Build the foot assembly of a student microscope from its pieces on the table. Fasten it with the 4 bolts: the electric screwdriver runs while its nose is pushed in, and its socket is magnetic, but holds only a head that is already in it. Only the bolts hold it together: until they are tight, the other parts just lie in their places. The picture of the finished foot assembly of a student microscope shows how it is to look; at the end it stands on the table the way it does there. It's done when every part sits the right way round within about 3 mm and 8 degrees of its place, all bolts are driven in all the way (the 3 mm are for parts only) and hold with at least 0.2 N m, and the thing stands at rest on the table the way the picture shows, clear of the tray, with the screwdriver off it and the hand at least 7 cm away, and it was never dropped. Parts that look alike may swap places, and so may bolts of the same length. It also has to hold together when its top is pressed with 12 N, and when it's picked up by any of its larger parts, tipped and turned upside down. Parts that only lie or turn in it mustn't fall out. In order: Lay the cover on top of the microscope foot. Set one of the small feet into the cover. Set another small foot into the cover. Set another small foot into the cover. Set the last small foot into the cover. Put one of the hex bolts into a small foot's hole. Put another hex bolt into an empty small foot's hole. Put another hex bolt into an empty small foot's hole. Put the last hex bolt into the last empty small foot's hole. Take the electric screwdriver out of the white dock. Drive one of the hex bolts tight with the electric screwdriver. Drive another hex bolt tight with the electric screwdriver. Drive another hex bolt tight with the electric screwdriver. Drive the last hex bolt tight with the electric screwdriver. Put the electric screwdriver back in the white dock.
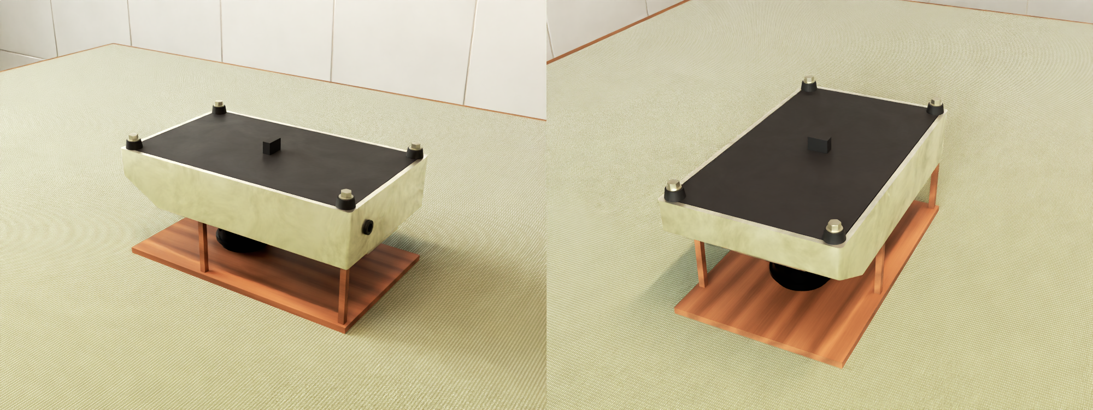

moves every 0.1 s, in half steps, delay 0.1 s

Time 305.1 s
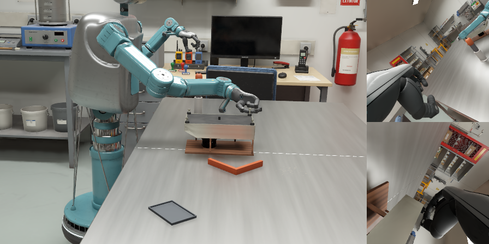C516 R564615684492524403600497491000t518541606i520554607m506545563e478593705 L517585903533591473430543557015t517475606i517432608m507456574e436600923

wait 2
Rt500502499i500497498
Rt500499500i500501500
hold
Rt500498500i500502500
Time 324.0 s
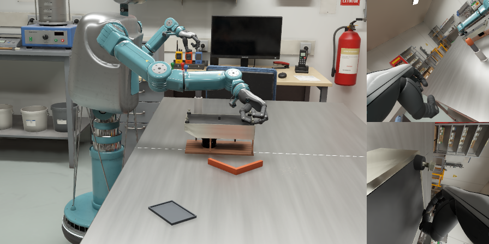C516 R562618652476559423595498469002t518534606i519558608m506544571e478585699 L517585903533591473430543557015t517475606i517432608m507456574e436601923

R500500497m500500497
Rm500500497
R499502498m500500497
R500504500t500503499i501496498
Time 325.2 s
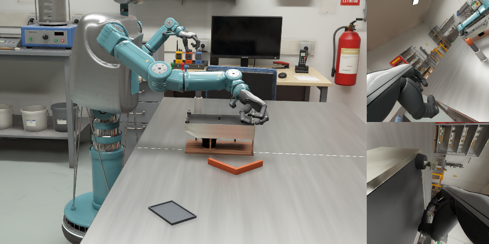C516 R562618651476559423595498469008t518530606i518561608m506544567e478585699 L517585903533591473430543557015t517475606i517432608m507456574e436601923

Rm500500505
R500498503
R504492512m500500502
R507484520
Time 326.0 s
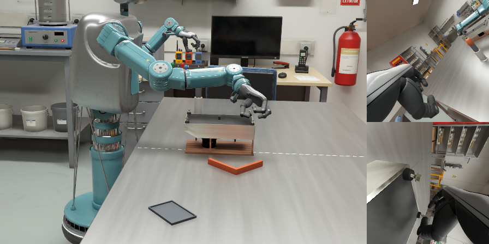C516 R563613656476559423595498469015t517526606i517568607m506544574e479585700 L517585903533591473430543557015t517475606i517432608m507456574e436601923

R504476509
hold
R500500500
hold
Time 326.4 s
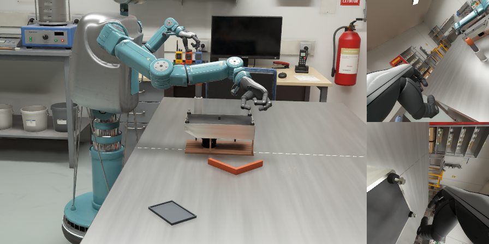C516 R564608658476559423595498469015t517526606i517568607m506544574e480583700 L517585903533591473430543557015t517475606i517432608m507456574e436601923

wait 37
Rt501501501
Rt518509503i501503500m499501506
Rt539527499i502507499m499508518
Rt547544488i504510498m498523530
Rt534556474i503510498m499531528
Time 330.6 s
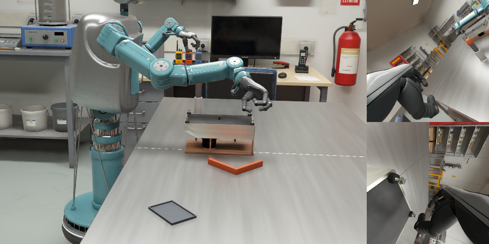C516 R564608658476559423595498469010t534533610i518571607m506545580e480583700 L517585903533591473430543557015t517475606i517432608m507456574e436601923

Rt512549471i503506498m499531519
Rt499530480i502503499m501520509
Rt496512491m500512503
Rt496505498m500505501
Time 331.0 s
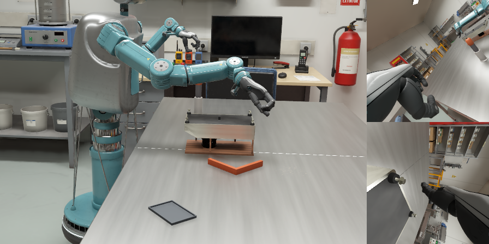C516 R564608658476559423595498469000t568591582i522580605m505579610e480583700 L517585903533591473430543557015t517475606i517432608m507456574e436601923

Rt497501501
Rt498502500
Rt499501500
hold
hold
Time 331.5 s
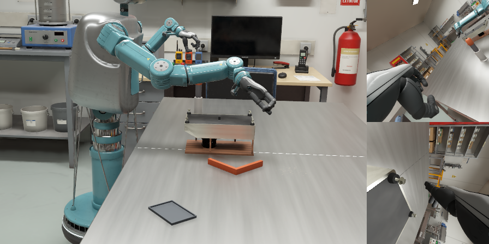C516 R564608658476559423595498469000t564596580i523580605m505584611e480583700 L517585903533591473430543557015t517475606i517432608m507456574e436601923

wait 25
R498486501500496500500
R495458504497488500500e484488472
R494428505497478500500
R490406507498472501500
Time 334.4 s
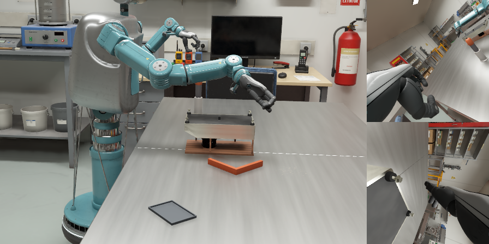C516 R564604659479558421596497473000t564596580i523580605m505584611e478582697 L517585903533591473430542557015t517475606i517432608m507456574e436601923

R491394512498468501500
R492390516498468501500
R491392522498466501500
R487396530498464501500
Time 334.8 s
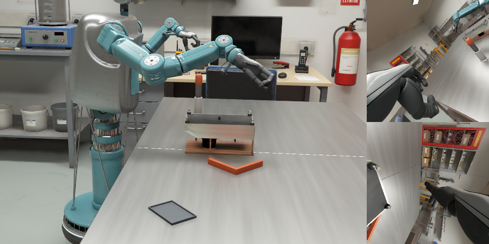C516 R562583661497557418600498494000t564596580i523580605m505584611e473576689 L517585903533590473430543557015t517475606i517432608m507456574e436601923

R482404536497462500500
R479416541497462500500
R477430545497462500500e473472475
R476440551497462500500
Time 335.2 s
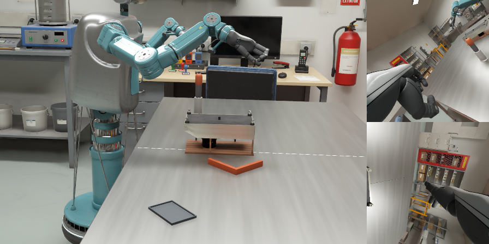C516 R560563668519555419598498522000t564596580i523580605m505584611e468570683 L517585903533590473430543557015t517475606i517432608m507456574e436601923

R471448555497462500500
R469458561497460500500
R467466565499460498500
R468474570499462498500
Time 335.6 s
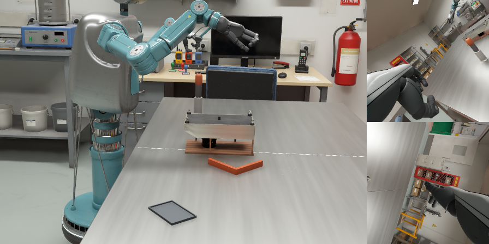C516 R555552680541553426588498548000t564596580i523580605m505584611e462566679 L517585903533591473430543557015t517475606i517432608m507456574e436601923

R466480574499462498500
R465488577499460498500
R465496580499460498500
R465502582499462498500
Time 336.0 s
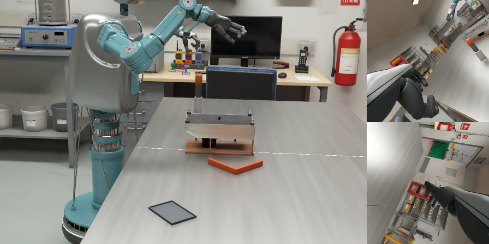C516 R549547696561551439571498571000t564596580i523580605m505584611e457565676 L517585903533591473430543557015t517475606i517432608m507456574e436601923

R465504582499462498500
R466506581499460498500
R466504581499460498500
R466504584499460498500
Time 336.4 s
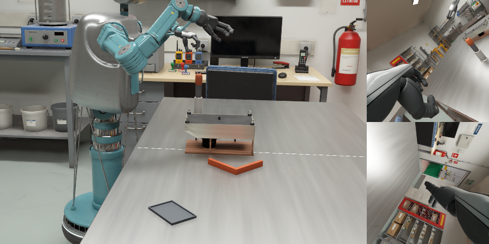C516 R542547714577548458549499587000t564596580i523580605m505584611e453565674 L517585903533591473430543557015t517475606i517432608m507456574e436601923

R464500585499460498500
R463500584499460498500
R463500581499462498500
R466500581499462498500
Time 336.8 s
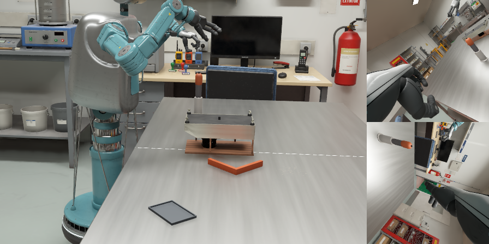C516 R534547733586547481522500598000t564596580i523580605m505584611e454566675 L517585903533591473430543557015t517475606i517432608m507456574e436600923

R468500583496460498500
R469500581496460498500
R469506579499460498500
R470512576499460498500
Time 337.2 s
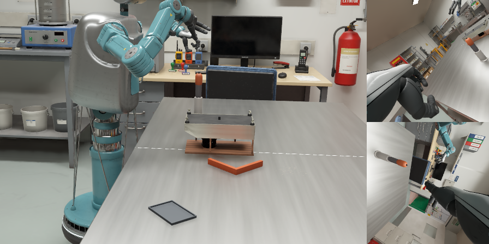C516 R528547751589545504494502600000t564596580i523580605m505584611e460568678 L517585903533591473430542557015t517475606i517432608m507456574e436600923

R473520573499460498500
R476526571498460497500
R475532567499460496500
R475540562499460498500
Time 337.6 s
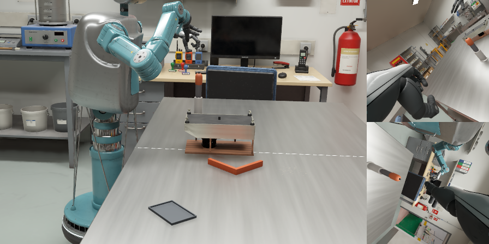C516 R522551767585544528466504594000t564596580i523580605m505584611e467572683 L517585903533591473430542557015t517475606i517432608m507456574e436600923

R475550557499462498500
R480562550499462498500
R484574545500460497500
R488586540500460497500
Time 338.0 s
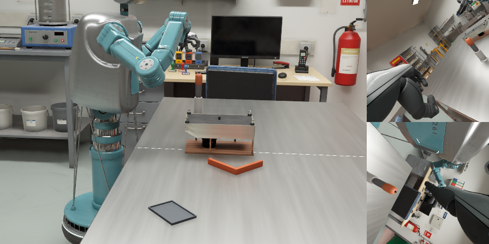C516 R516561780575543551442506581000t564596580i523580605m505584611e470581689 L517585903533591473430542557015t517475606i517432608m507456574e436600923

R490598533500462497500
R493606523500466497500
R494610515500468497500
R495610514500470497500e480542520
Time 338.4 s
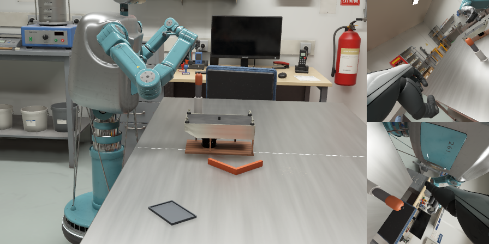C516 R514581788559541569422507563000t564596580i523580605m505584611e467594694 L517585903533591473430542557015t517475606i517432608m507456574e436600923

R497608512500472497500
R498606511499472498500
R499596508499474498500
R499580506499480498500
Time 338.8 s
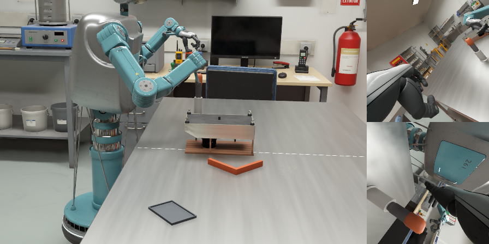C516 R512603791544539581411508545000t564596580i523580605m505584611e463602699 L517585903533591473430542557015t517475606i517432608m507456574e436601923

R500556503499486498500
R500528500
hold
R500500500
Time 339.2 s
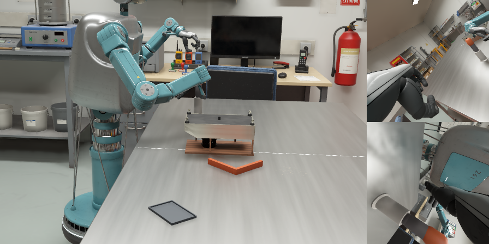C516 R512615792535539585407509535000t564596580i523580605m505584611e463606704 L517585903533591473430542557015t517475606i517432608m507456574e436601923

R500498500500500500500
hold
hold
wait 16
R510500510
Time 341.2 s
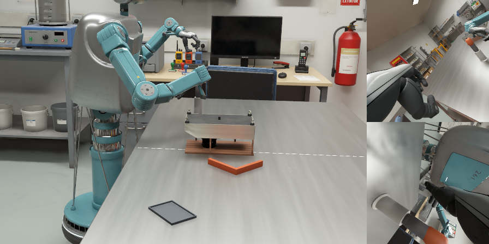C516 R512615792535539585407509535000t564596580i523580605m505584611e463606703 L517585903533591473430543557015t517475606i517432608m507456574e436601923

R528500524
R541500534
R541500534
R539498528
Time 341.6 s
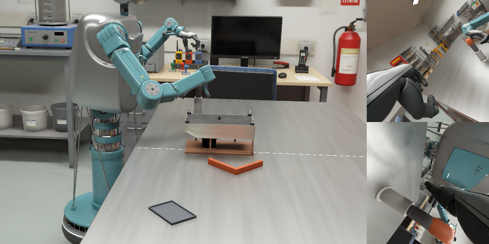C516 R518615797535539585406509534000t564596580i523580605m505584611e468606708 L517585903533591473430542557015t517475606i517432608m507456574e436601923

R537498522
R533500520
R532500519
R525500513
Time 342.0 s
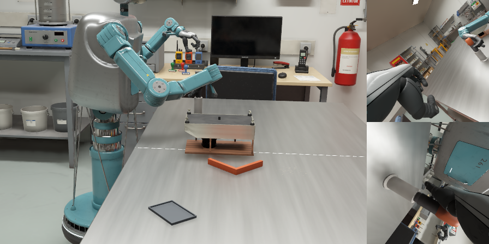C516 R525615801535539585406509534000t564596580i523580605m505584611e474604715 L517585903533591473430542557015t517475606i517432608m507456574e436601923

hold
hold
Ri500498499m500498499
Ri500494496m500493495
Ri500493495m500493495
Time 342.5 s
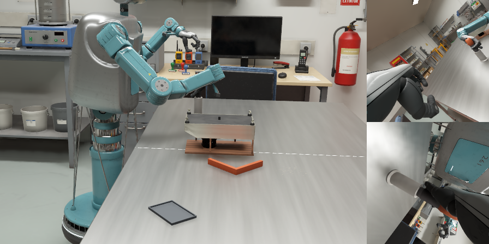C516 R527615802535539585407509534000t564596580i523580605m505583611e477603718 L517585903533591473430543557015t517475606i517432608m507456574e436601923

Ri500493496m500493496
Ri500497500m500497500
Ri500497498m500497498
Ri500496498m500496498
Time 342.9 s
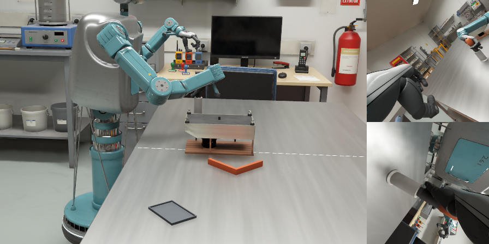C516 R527615802535539585407509535000t564596580i523572600m505575606e476603717 L517585903533591473430543557015t517475606i517432608m507456574e436601923

Ri500495497m500495497
Rt499500499i500495497m500494496
Ri500494496m500493495
Rt498501499i500493495m500492494
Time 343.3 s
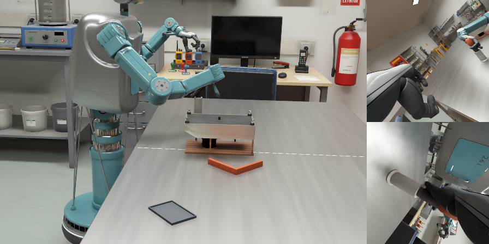C516 R527615803535539585407509535000t564596580i523569598m505570603e476604717 L517585903533591473430543557015t517475606i517432608m507456574e436601923

R500500500t495503499i500493494m500493493
R500500500t493503499i500493494m500493493
R498500501
R497500502i499495495m500495494
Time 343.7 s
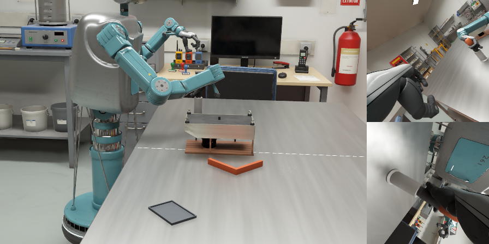C516 R527615803535539585407509535000t560598579i523563595m505561595e476604718 L517585903533590473430543557015t517475606i517432608m507456574e436601923

R497500502t497501500i499495495m500496494
R496500505i500495495m501496494
R495500506i500495495m500497494
R495500506t501499500i500495495m500497494
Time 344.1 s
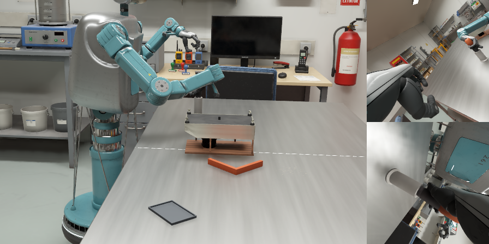C516 R527616804535539585407509535000t556599578i522558593m505556588e476604718 L517585903533591473430543557015t517475606i517432608m507456574e436601923

R496500505t504498501i500495495m500497494
R496498505t507497501i500496495m500497494
R496498505t508497502i501496494m500497494
R496498505i500496494m500497494
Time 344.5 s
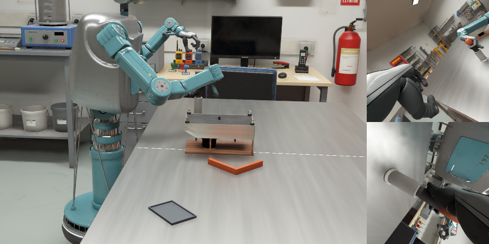C516 R526616805535539585407509534000t559598578i522553591m505552585e476604718 L517585903533591473430543557015t517475606i517432608m507456574e436601923

R498500504i500496494m500498494
Ri500496494m500498493
Ri500496494m500498493
Rm500498493
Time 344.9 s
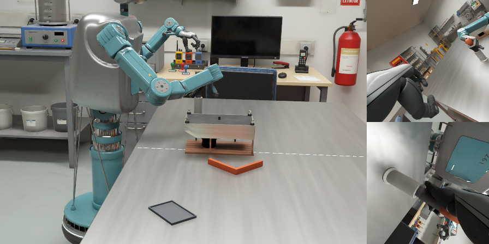C516 R526616805535539585407509534000t565596579i522550589m505549583e476604719 L517585903533591473430542557015t517475606i517432608m507456574e436601923

Ri500497494m500498493
Ri500497494m500499493
Ri500497494m500499492
Ri500497494m500499492
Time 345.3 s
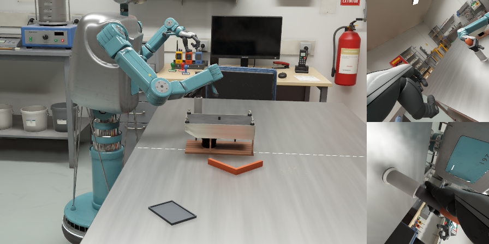C516 R526616806535539585407509534000t565596579i522547587m505546582e476604719 L517585903533591473430543557015t517475606i517432608m507456574e436601923

R500498500i500497494m500499492
Ri500497494m500499492
Ri500497493
Ri500497493m500500492
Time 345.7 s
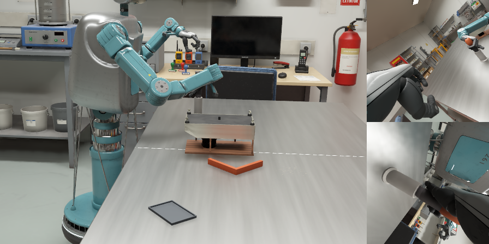C516 R526616806535539585407509535000t565597579i522544585m505543580e476604719 L517585903533591473430543557015t517475606i517432608m507456574e436601923

Rm500500491
Ri500497493
Rm500500491
Ri500498493
